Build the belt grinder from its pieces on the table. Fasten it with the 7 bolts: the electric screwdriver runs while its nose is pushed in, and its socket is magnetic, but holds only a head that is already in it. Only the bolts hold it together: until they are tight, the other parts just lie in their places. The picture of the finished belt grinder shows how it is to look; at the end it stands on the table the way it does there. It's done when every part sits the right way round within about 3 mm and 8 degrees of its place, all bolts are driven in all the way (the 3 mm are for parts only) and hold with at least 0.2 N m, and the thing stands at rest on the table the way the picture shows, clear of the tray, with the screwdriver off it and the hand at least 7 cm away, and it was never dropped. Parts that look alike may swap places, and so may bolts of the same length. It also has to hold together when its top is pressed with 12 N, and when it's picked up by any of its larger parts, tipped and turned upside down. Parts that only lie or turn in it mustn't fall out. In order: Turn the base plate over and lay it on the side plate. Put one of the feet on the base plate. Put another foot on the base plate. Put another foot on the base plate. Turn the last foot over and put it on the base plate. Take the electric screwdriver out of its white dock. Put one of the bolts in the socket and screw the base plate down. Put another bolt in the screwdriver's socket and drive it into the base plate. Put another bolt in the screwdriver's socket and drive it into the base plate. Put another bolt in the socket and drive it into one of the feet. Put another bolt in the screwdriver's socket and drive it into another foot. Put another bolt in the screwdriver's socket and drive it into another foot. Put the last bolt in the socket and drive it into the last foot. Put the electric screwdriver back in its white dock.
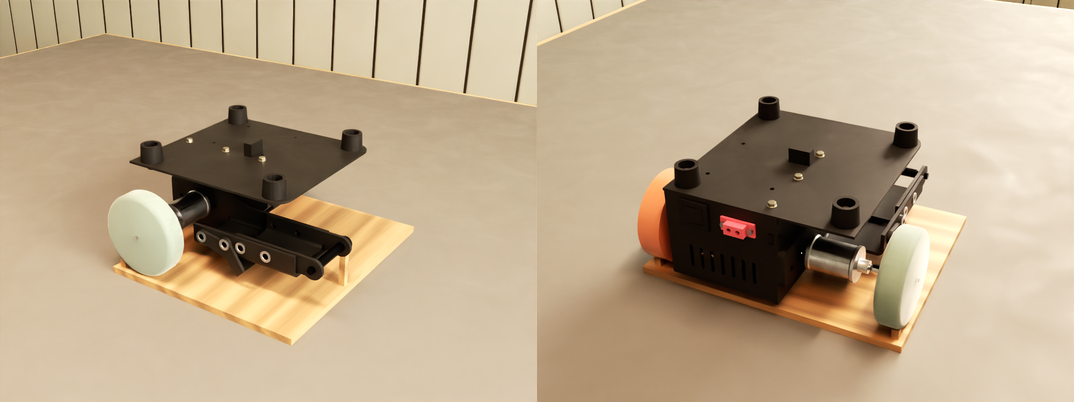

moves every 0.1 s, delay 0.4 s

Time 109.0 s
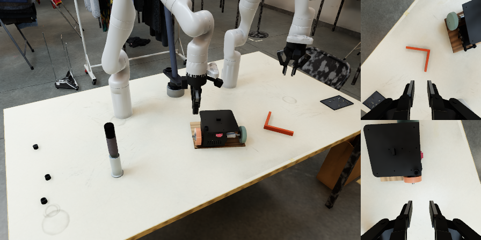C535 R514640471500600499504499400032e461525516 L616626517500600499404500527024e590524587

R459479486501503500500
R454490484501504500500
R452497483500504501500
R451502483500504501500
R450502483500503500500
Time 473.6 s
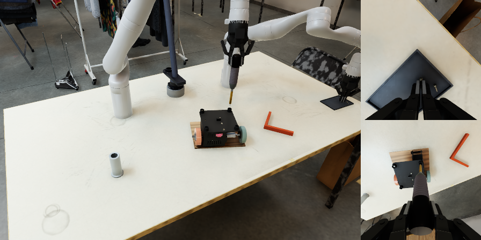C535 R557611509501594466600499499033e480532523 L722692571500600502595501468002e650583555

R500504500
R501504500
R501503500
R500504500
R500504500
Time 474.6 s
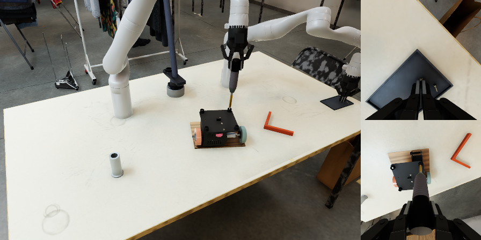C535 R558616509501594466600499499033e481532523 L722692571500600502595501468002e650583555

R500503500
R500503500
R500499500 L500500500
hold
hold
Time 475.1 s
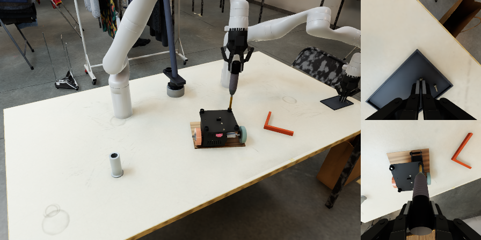C535 R558618509501594466600499499033e481532523 L722692571500600502595501468002e650583555

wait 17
R500500499
hold
R501501500
hold
R500501502
R499501502
R498501501
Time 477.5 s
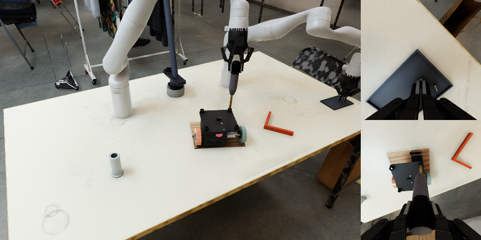C535 R558618509501594466600499499033e481532522 L722692571500600502595501468002e650583555

R498501500
R499501498
hold
R502500498
R502500499
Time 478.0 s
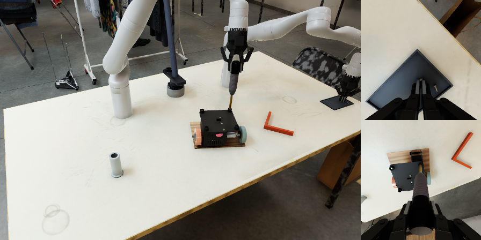C535 R558618509501594465600498499033e481532523 L722692571500600502595501468002e650583555

R503500501
R501500502
R500500503
R498500503
R497500501
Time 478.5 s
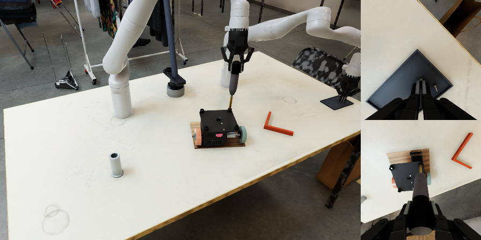C535 R558618508500594466600499499033e482533522 L722692571500600502595501468002e650583555

R497500499
R498500497
R500501496
R503501497
R504501499
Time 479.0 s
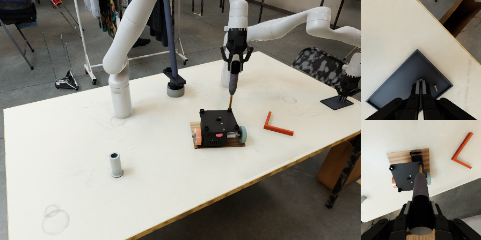C535 R557618509502594465600498499033e480532523 L722692571500600502595501468002e650583555

R503501501
R502501503
R500500503
R499500502
R499500500
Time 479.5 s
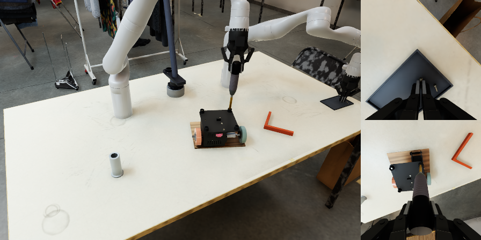C535 R558619508500594466600499499033e482533522 L722692571500600502595501468002e650583555

R500500499
hold
hold
hold
hold
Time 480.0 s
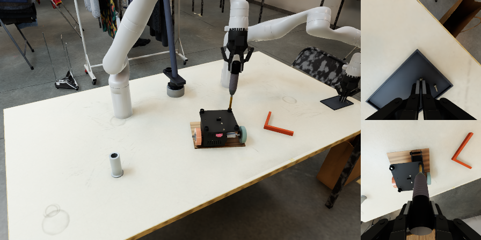C535 R558618509501594465600499499033e482533523 L722692571500600502595501468002e650583555

hold
hold
Re500501494
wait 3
R500500500
hold
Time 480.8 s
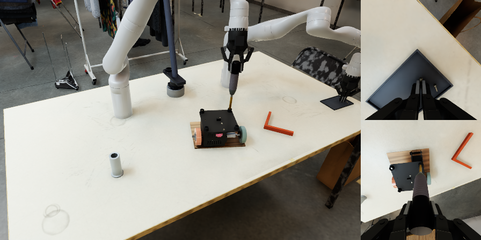C535 R558618509501594465600499499033e482533522 L722692571500600502595501468002e650583555

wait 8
R500503500
R500505500
R500506500
R500505500
R500505500
R500505500
R500506500
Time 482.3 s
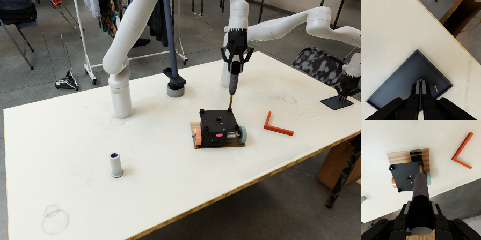C535 R558619509501594465600499499033e482533521 L722692571500600502595501468002e650583555

hold
hold
R500505500
hold
hold
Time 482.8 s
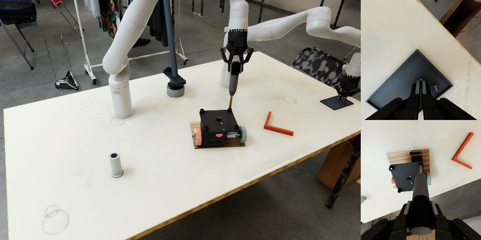C535 R558620509501594465600499499033e482533521 L722692571500600502595501468002e650583555

hold
R500505500
hold
hold
R500506500
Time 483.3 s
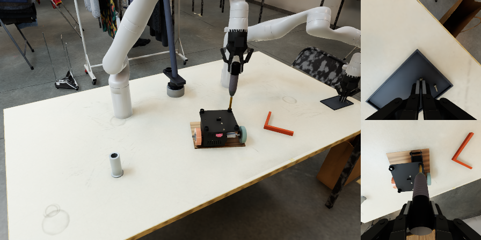C535 R558620509501594465600499499033e482533521 L722692571500600502595501468002e650583555

hold
hold
hold
hold
hold
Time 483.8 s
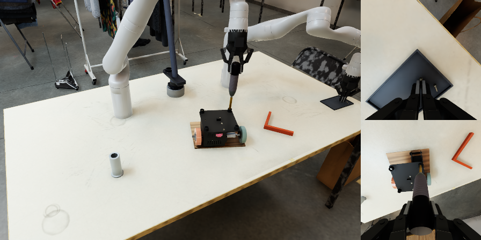C535 R558620509501594465600499499033e482533521 L722692571500600502595501468002e650583555

hold
hold
hold
hold
hold
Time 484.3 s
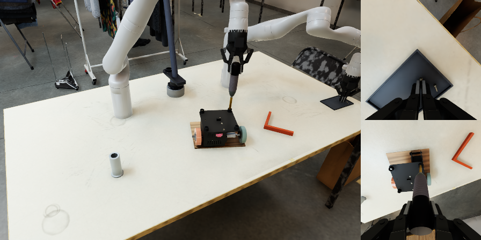C535 R558620509501594465600499499033e482533521 L722692571500600502595501468002e650583555

hold
hold
hold
hold
hold
